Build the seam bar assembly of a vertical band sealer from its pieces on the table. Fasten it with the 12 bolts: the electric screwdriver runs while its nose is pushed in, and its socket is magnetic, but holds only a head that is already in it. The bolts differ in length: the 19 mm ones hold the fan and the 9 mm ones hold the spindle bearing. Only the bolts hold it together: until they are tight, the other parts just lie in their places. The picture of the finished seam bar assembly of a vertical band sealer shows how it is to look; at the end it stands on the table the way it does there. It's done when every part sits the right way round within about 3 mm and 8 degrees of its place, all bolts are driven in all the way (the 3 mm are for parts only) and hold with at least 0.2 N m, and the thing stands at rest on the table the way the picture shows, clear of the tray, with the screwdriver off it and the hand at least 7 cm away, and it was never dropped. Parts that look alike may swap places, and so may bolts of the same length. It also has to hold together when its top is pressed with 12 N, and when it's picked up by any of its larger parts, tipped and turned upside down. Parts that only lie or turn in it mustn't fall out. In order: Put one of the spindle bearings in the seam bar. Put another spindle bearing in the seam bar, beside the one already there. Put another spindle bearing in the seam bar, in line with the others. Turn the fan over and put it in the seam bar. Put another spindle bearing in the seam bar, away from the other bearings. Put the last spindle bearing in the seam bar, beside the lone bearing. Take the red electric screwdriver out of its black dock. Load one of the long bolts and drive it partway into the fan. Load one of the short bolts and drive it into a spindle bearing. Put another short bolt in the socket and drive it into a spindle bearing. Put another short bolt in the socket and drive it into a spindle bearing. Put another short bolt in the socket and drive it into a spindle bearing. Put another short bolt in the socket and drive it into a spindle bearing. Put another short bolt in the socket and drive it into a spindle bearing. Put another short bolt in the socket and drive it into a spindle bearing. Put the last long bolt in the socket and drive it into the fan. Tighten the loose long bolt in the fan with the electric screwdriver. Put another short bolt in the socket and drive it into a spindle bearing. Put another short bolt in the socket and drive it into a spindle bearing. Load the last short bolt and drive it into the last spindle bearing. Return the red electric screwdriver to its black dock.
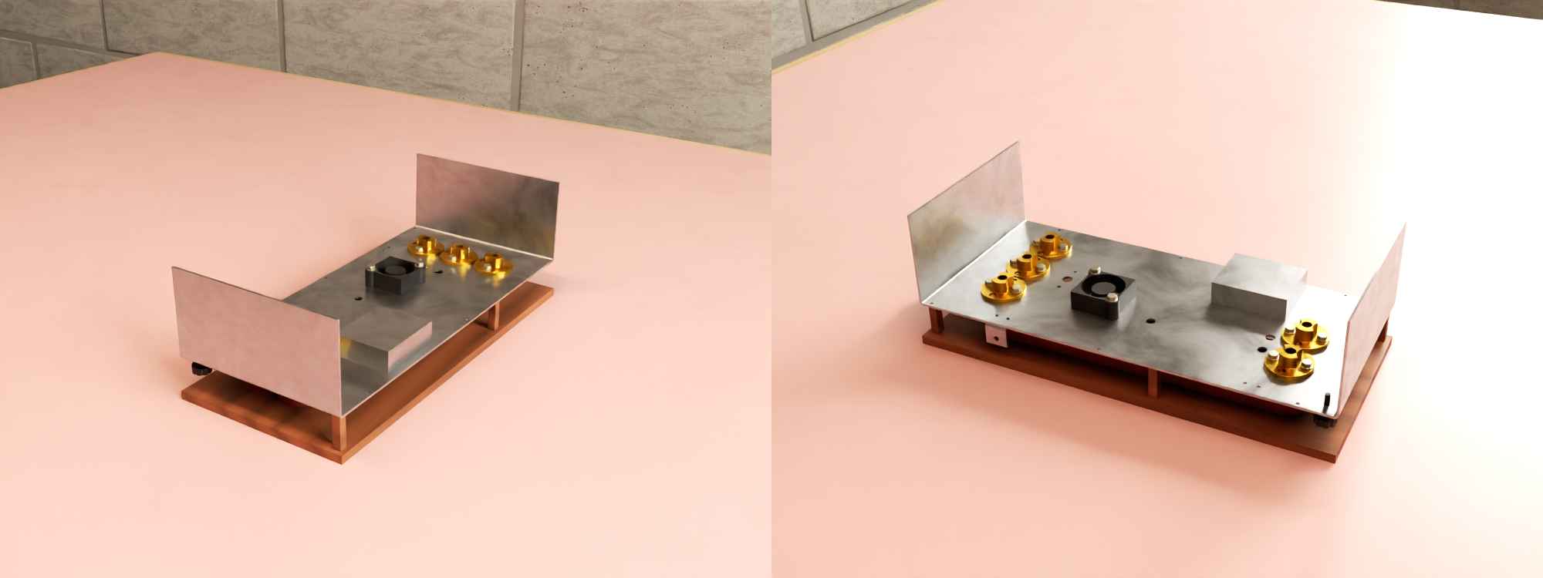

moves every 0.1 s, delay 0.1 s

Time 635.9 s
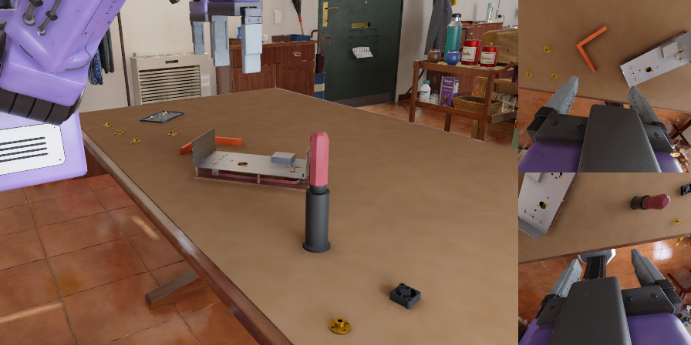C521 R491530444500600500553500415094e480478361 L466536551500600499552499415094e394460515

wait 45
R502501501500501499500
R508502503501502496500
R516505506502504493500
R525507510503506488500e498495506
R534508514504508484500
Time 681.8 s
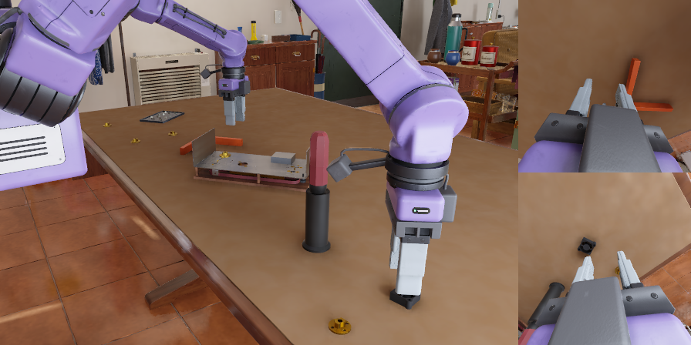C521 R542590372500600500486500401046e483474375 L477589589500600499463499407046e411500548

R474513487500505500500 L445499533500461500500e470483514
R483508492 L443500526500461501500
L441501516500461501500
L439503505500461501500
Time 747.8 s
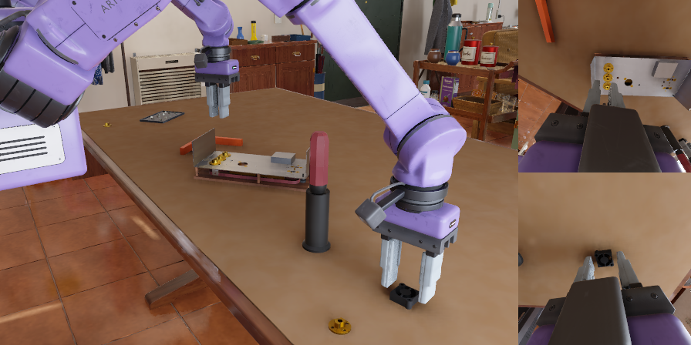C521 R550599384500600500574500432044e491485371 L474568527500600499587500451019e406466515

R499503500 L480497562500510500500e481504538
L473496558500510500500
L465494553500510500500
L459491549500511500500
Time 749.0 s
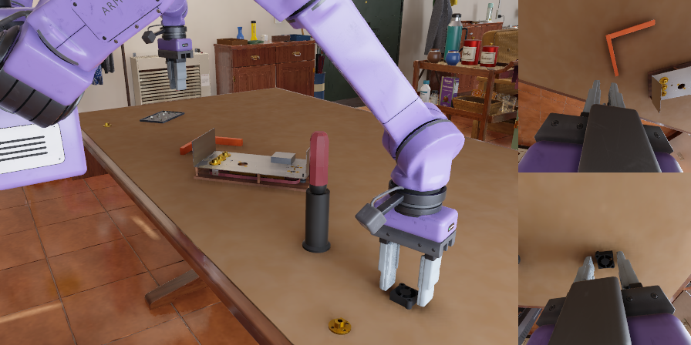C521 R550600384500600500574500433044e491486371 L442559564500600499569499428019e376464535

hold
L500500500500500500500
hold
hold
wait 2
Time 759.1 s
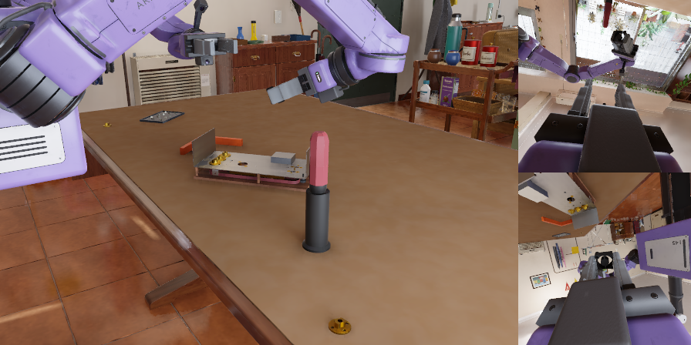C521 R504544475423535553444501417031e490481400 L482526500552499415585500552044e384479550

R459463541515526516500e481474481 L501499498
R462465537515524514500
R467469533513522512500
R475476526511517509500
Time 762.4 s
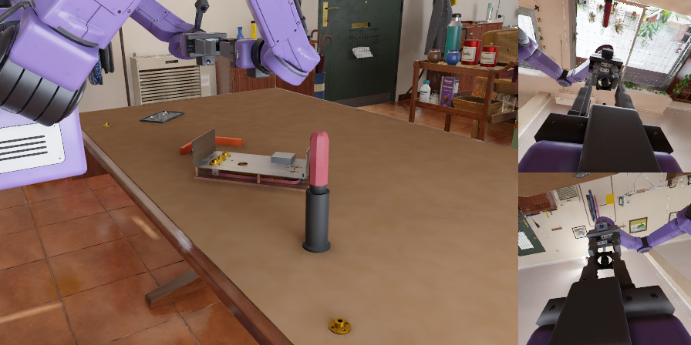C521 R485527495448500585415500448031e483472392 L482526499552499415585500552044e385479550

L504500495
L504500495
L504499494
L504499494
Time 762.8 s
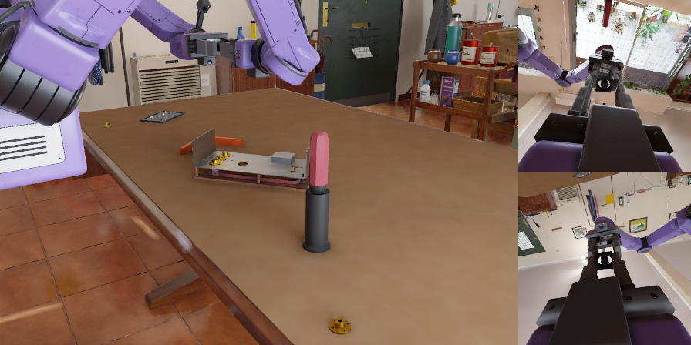C521 R485527495448500585415500448031e483472392 L483526498552499415585500552044e386479549

L504499494
L504499494
L503499494
L502500495
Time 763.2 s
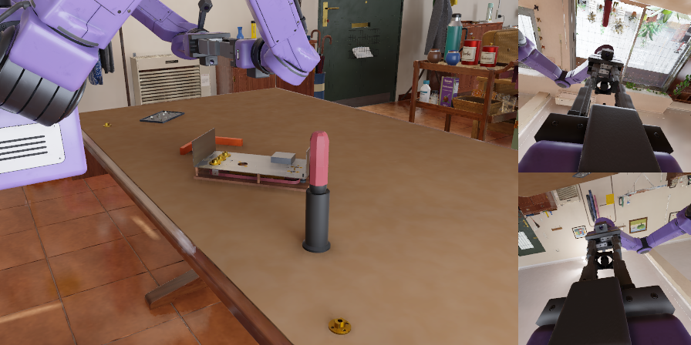C521 R485527495448500585415500448031e483472392 L485526496552499415585500552044e387479549

L502500496
L502500497
L502499498
L500500500
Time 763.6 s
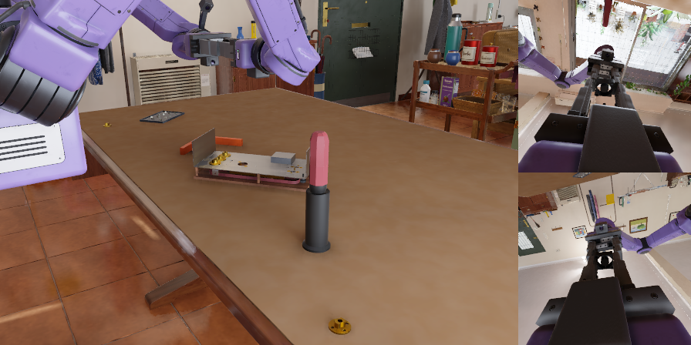C521 R485527495448500585415500448031e483472392 L485526495552499415585500552043e388479548

hold
hold
hold
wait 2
L500499500500500500460
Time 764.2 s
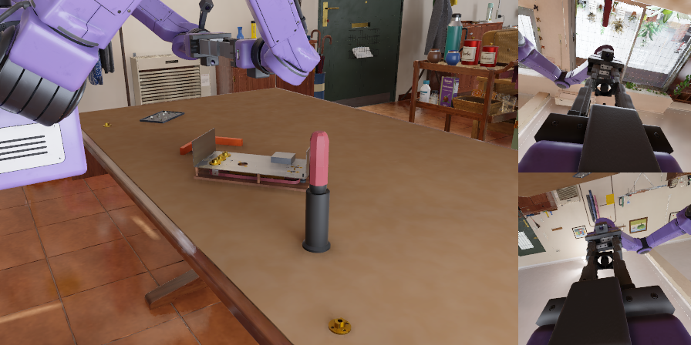C521 R485527495448500585415500448031e483472392 L485526495552499415585500552043e388479549

L500499500500500500460
L500499500500500500462
hold
hold
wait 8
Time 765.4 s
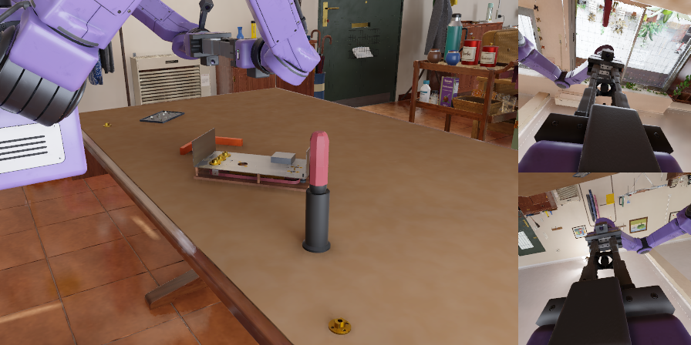C521 R485526495448500585415500448031e483472392 L485526495552499415585500552031e388479549

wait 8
R500500500500500500515
hold
L500500500
R500500500
hold
hold
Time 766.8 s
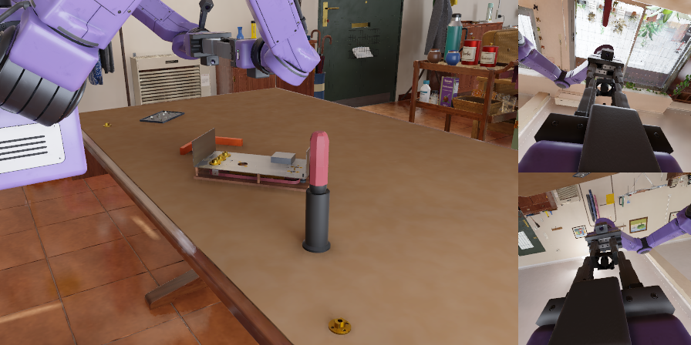C521 R485527495448500585415500448046e483472392 L485526495552499415585500552031e388479549

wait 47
R501500499
R502500496 L499500502
R505500492 L497500504
R507500487 L496500507
R512501482499499499500 L494501509501501500500
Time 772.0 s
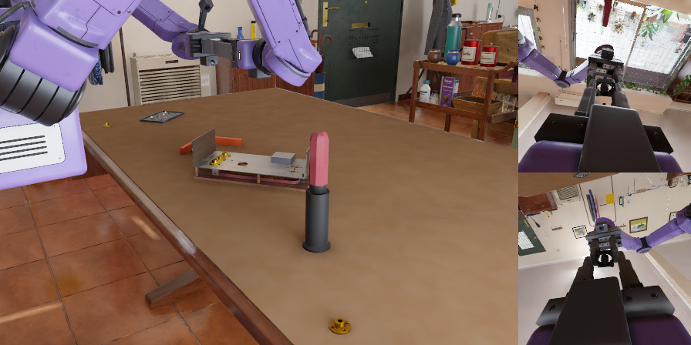C521 R486527493448500585415500448046e483472391 L485526496552499415585500552031e387479549

R517503477498499499500 L493503510502503501500
R525508474496497498500e502502492 L493507509505508502500
R532513473493496496500 L493512507508514504500
R539520474490493493500 L494518504512521505500
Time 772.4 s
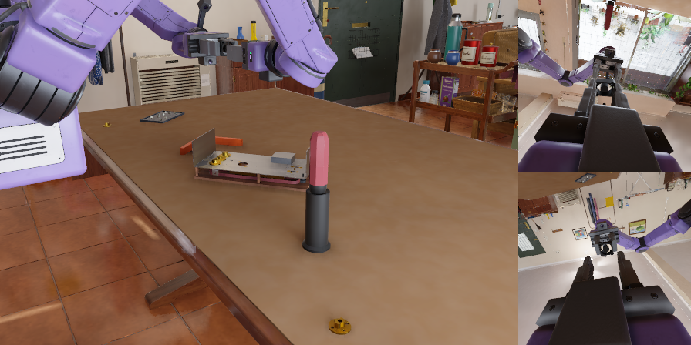C521 R493529485446504584416500446046e484473387 L482527499546504411589499546031e387479549

R546526474487492491500 L496524501516527506500
R550531473485491489500 L497527500519532506500
R552534471484490488500e516519519 L497529499521534505500
R550535467484490487500 L496529500522535503500
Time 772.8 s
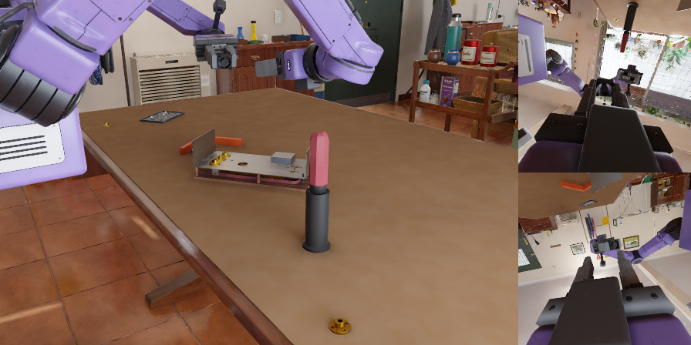C521 R509538476440523576422500438046e488477391 L481536499515524404599499515031e400482544

R546534463485489487500 L496529500522535500500
R542533458485490486500 L497529502522535498500
R538532453486490486500 L498529503521535495500e542517469
R536530449486490486500 L499529505521535493500
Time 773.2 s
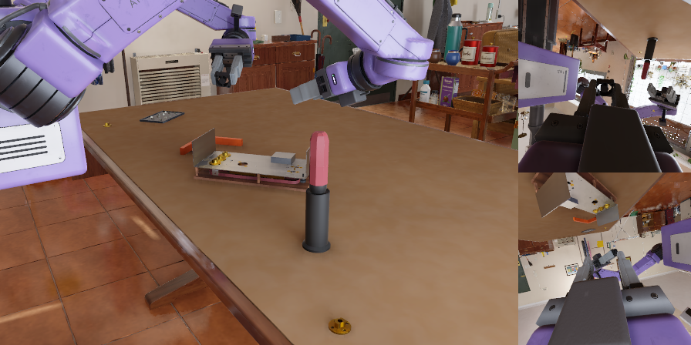C521 R524549463437544564429500429046e493484395 L480545500478547414597499475031e415488536

R535528447486489485500e508515506 L500528505520535491500
R534528445487489485500 L501528506520535489500
R532527445487489484500 L501528506518535488500
R527527443488490484500 L502527507517535486500
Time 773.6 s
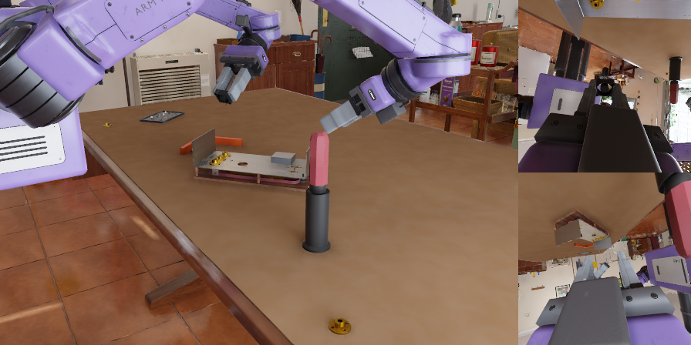C521 R535558445439563548438500421046e496489396 L480555502456567440580499440031e425492526

R522528440488490483500 L504527507515535484500
R516528437489490483500e497493499 L505526507514535482500
R511528435489489483500 L505526507512535481500
R508527433489489483500 L506526507510535480500
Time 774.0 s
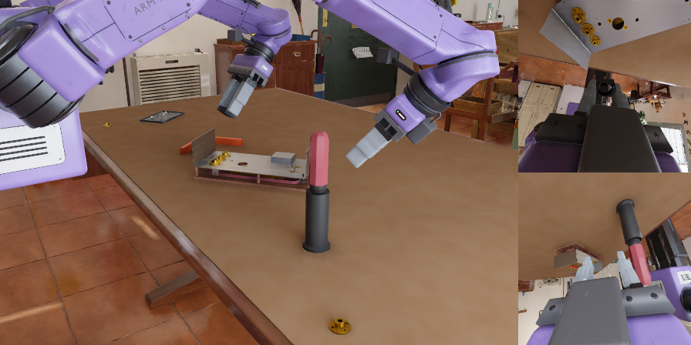C521 R542568425448579533447500415046e495488395 L481564504452583471550499413031e428491517

R507526433490489482500 L507525507508536479500
R505526434491489481500 L509525506506536478500
R501527437491489481500 L510524504504536478500
R496528439491489481500 L511524503502535478500e488485506
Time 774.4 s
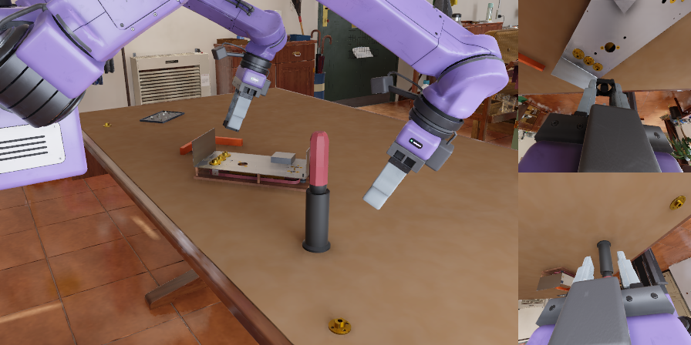C521 R544576404462590519458501409046e492483393 L484573506467594495512498401031e426485514

R491528440492489481500 L511524502500534478500
R486528441493489481500 L511524501498532479500
R482528441493489481500 L510523500496529481500
R480526444494489481500 L508521499496524485500
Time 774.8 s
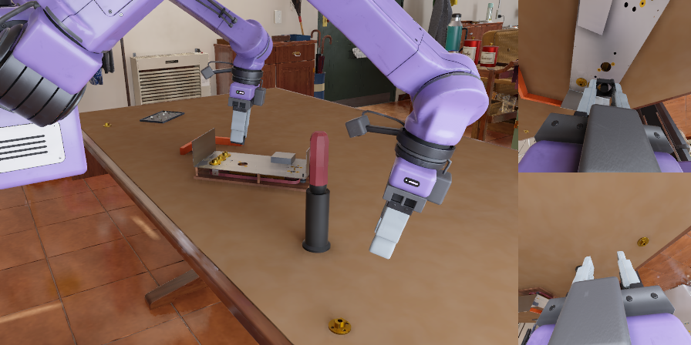C521 R540586384480598508469501405046e488477390 L487581507489599502474499403031e423482518

R480524450494490483500 L505520499497517490500
R483520460496492485500 L503519499498510494500
R486515471497494489500 L501516499
R490510481498496493500 L500513499499502498500
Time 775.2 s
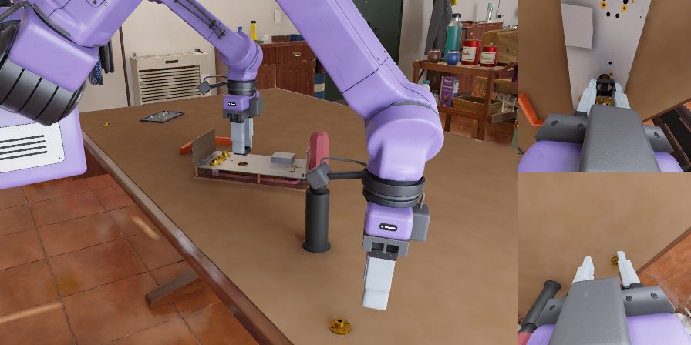C521 R535593370497600502478501402046e484473384 L489587507498600500460499408031e423484521

L500509500
L500506501
hold
hold
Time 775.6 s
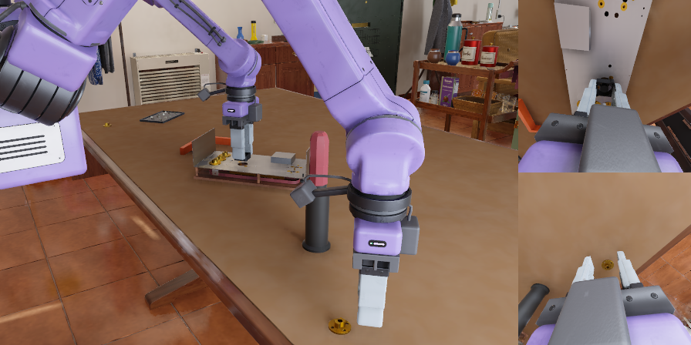C521 R533594368500600500480500402046e484473383 L489590507499600499459499409031e423485522

hold
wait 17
L500501500
L500503500500499500500
L500505500
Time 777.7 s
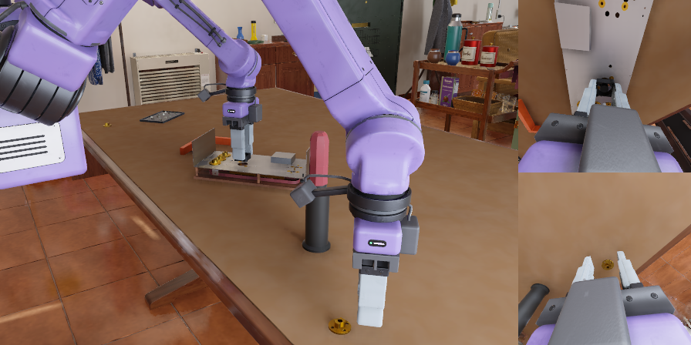C521 R533594368500600500480500402046e484473383 L489590507499600499459499409031e423485521

L500507500
L500507500501499500500
L500507500
L500505500
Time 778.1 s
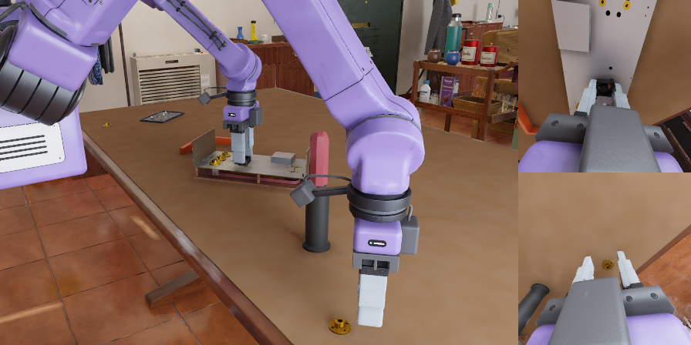C521 R533594368500600500480500402046e484473383 L489592507499600500460500408031e424486521

L500504500
L500503500
L500500500
hold
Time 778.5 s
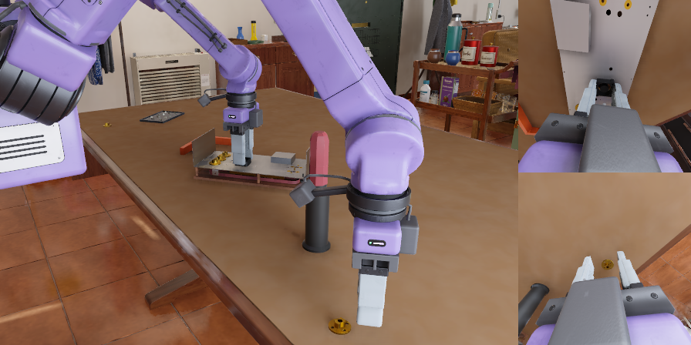C521 R533594368500600500480500402046e484473383 L489592507499600500461500408031e425487521

hold
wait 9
L499499501
L499500501
L499500500
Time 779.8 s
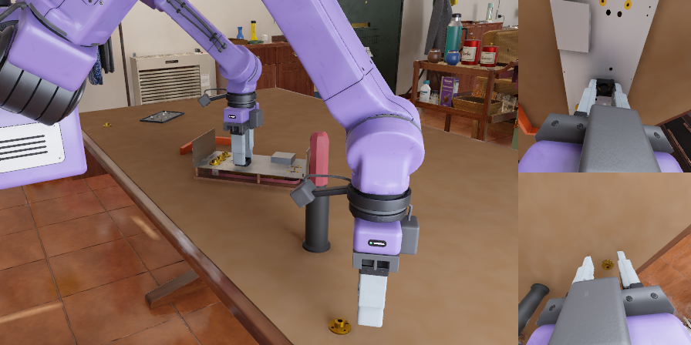C521 R534594368500600500480500402046e484473383 L489592507499600500461500408031e424486521

hold
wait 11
L501499500
hold
L501500501
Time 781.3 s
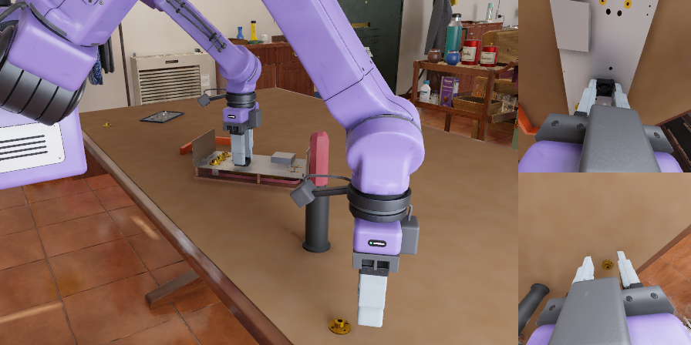C521 R533594368500600500480500402046e484473383 L489592507499600500461500408031e424486521

hold
hold
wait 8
L499500500500500500515
L499500500500500500511
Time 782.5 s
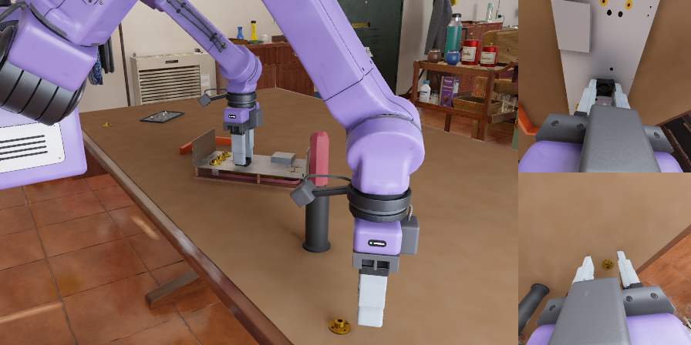C521 R533594368500600500480500402046e484473383 L489592507499600500461500408031e424486521

hold
L500500500
hold
L500499500
L500497500
hold
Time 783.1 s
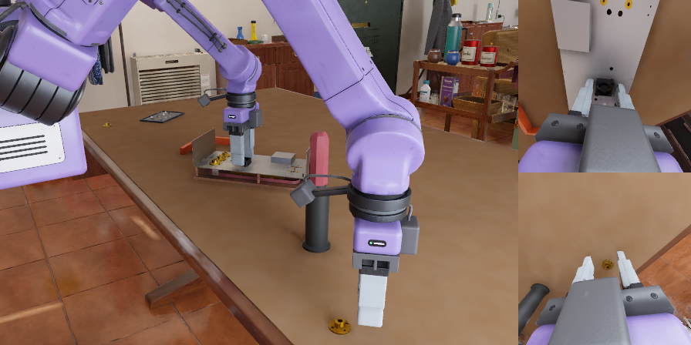C521 R534594368500600500480500402046e484473383 L489592507499600500461500408042e424486521

hold
hold
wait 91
R498500500500497500500 L500498500
R497501501500492500500 L500496500
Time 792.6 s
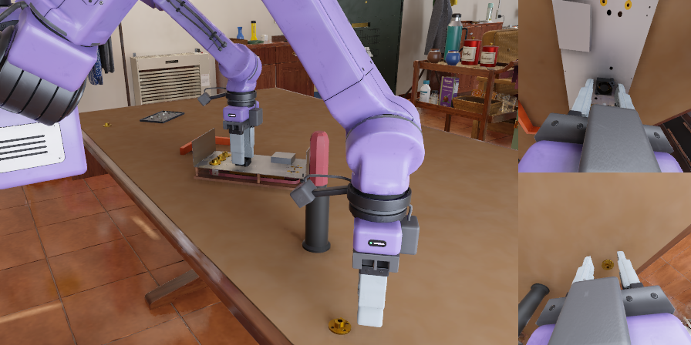C521 R533594368500600500480500402046e484473383 L489592507499600500461500408042e424486521

R493502502500485500500 L500493500
R490504503500478500500 L499490501
R486505503500471500500 L496485503500498500500
R484506503500466500500 L491481508500496500500
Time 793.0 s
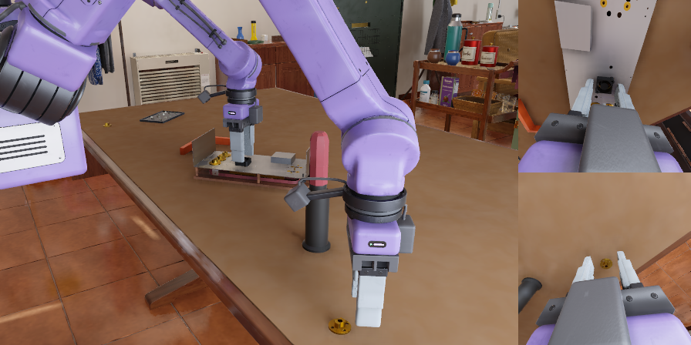C521 R531595368500600500498500400046e482472380 L489590507499600500461500408042e423484521

R484507503500466500500 L484478515500492500500
R486509503500470500478 L476476524500489500500
R489509503500477500500 L469474533499485500500
R493509502500484500500 L463472540499482500500
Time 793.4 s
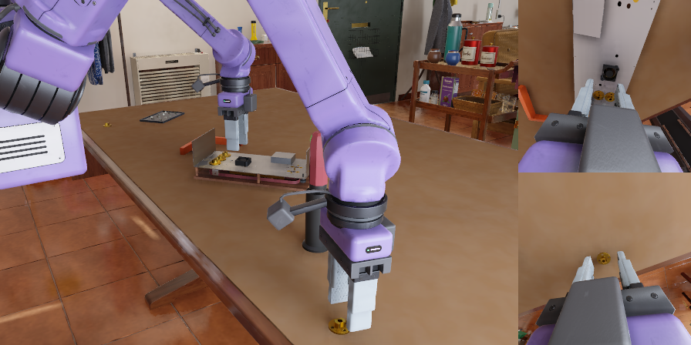C521 R527597369500600500534500406024e481472376 L483582512500600500469500405042e415477524

R496508502500491500500 L459472545500481500500
R498506501 L457472546500480500500e454476517
R500504500 L457476546500480501500
L458480546500479501504
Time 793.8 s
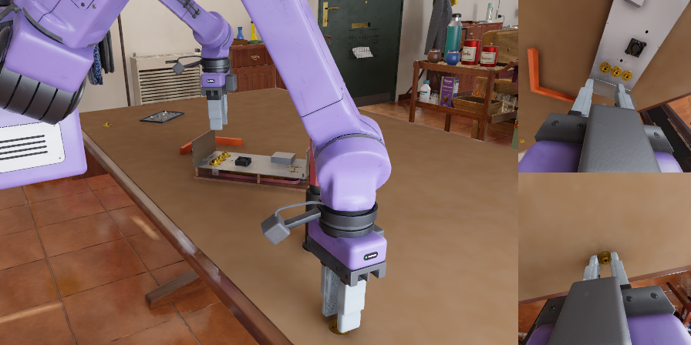C521 R525600370499600500544500410024e482473375 L470573526500600500490500401042e400468529

L457487547500479501500
L455493548500479501500
L453497549500480501500
L451499551500480501500e462496512
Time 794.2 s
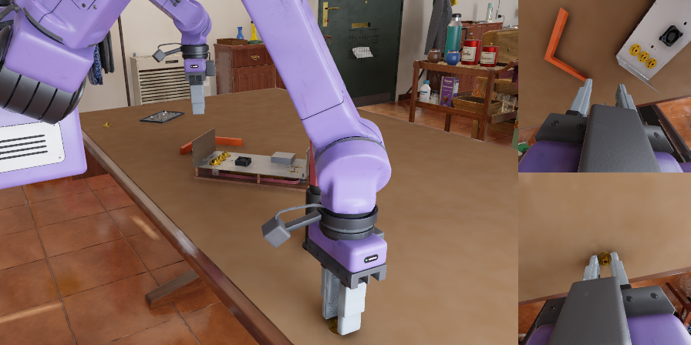C521 R526600370500600500544500410024e482473375 L456569541500600500513499401046e388465533

L452499552500480501500
L453499552500479501500
L453499552500479501500
L453499552500479501500
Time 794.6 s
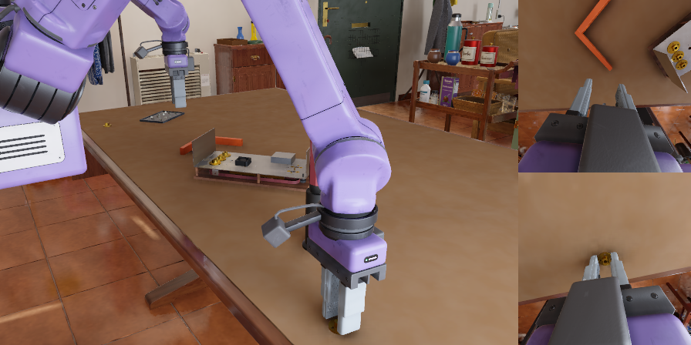C521 R525600370500600500544500410024e482473375 L441568558500600499536499407046e376464536

L453500552501480501500e472503508
L453501552501480501500
L452502552501480501500
L452501552500479500500
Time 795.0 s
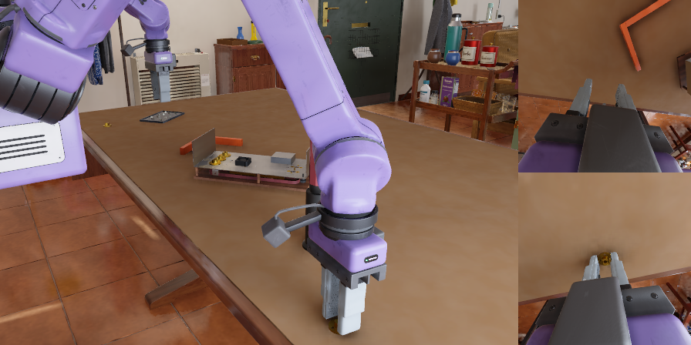C521 R525600370500600500544500410024e482473375 L426568574500600499556499417046e367466539

L452501551500479500500
L453501551500479501500e494504504
L453501551501480501500e507502502
L453501552501480501500e516502502
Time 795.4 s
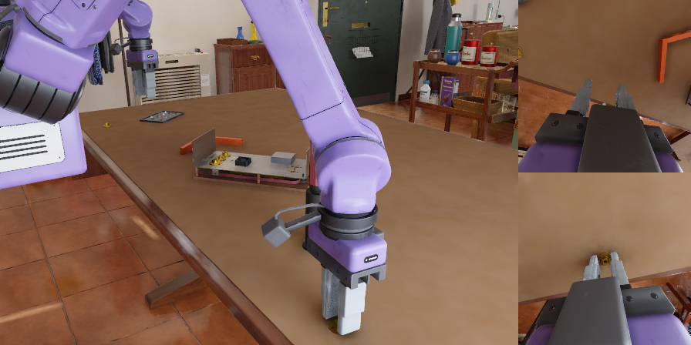C521 R525600370500600500544500410024e482473375 L411569590501600498574498432046e364467541

R500500500 L454502552501480501500
L454505551501480500500
L454512549501480500500
L455520547501480500500
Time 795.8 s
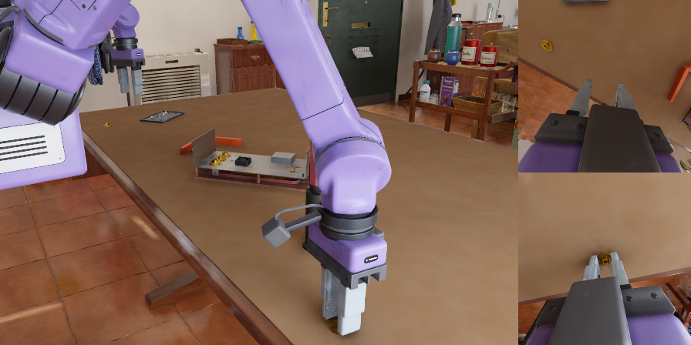C521 R525600370500600500544500410024e482473375 L397570607501600499587499451046e366471545

L457529544500479501500
L459535542500479501500
L461539541500479501500
L462540540501480500500
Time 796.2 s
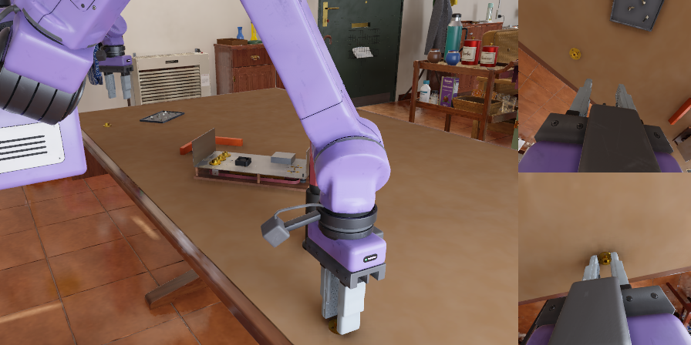C521 R525600370500600500544500410024e482473375 L383579621501600498596499472046e365482554

L466537537501482500500
L470532533501484500500
L478524526501487500500
L484517518501491500500
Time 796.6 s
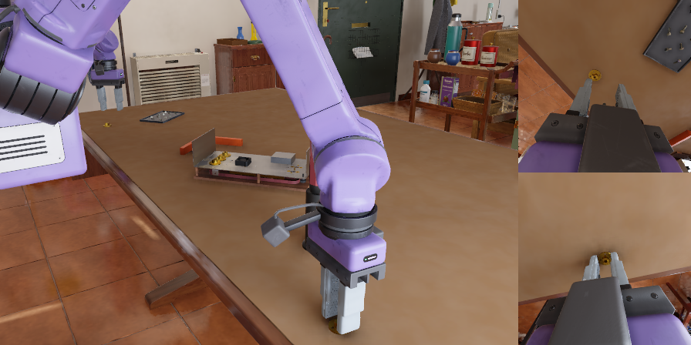C521 R525600370500600500544500410024e482473375 L372590633501600498600499492046e363496562

L490509511
L495504505
L499501502501499500500
hold
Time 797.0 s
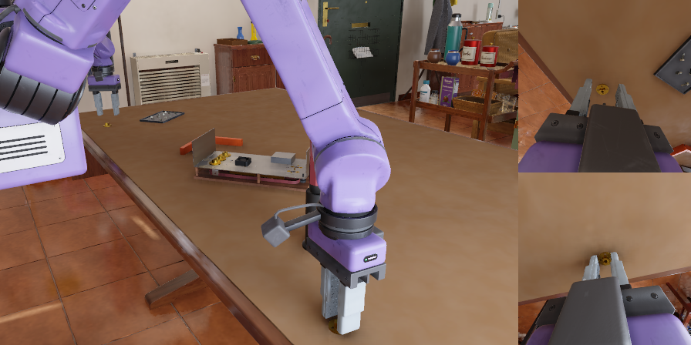C521 R525600370500600500544500410024e482473375 L369594637501600499600499498046e363500563

hold
L500500500
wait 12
R500501500
R499503499
R499504499
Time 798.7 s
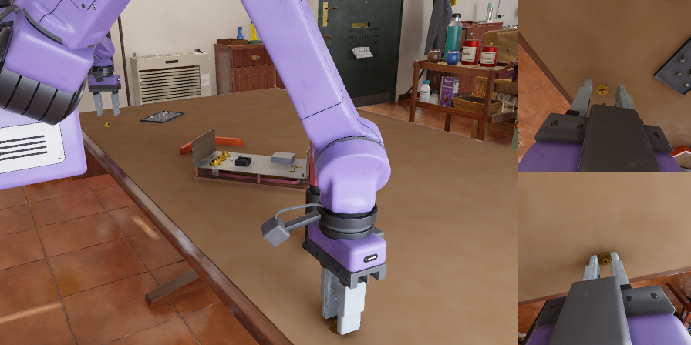C521 R525600370500600500544500410024e482473375 L369594637501600499600499498046e363500563

hold
R500503499
R500502500
R500503500
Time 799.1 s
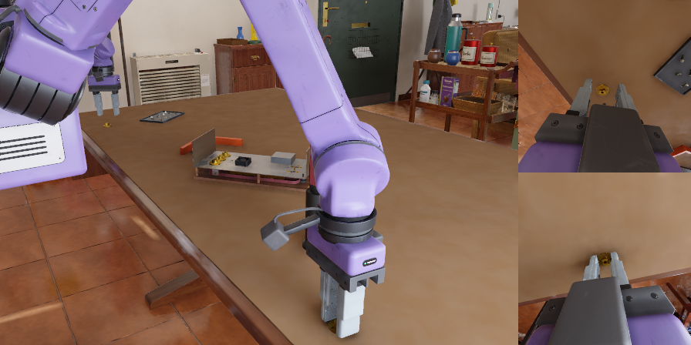C521 R525601369500600500544500410024e483474375 L369594637501600499600499498046e363500563

R500500500
hold
hold
hold
hold
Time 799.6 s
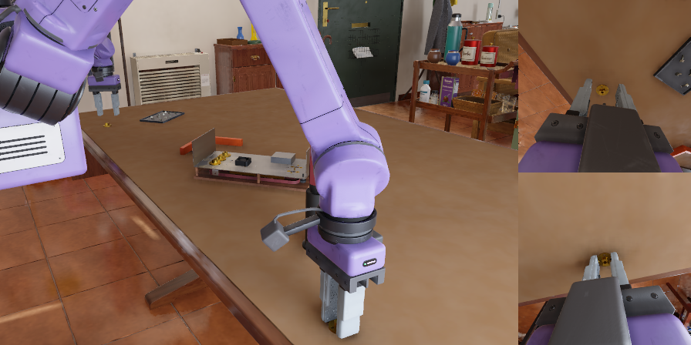C521 R525601369500600500544500410024e483474375 L369594637501600499600499498046e363500563

hold
R500500500500500500476
hold
hold
hold
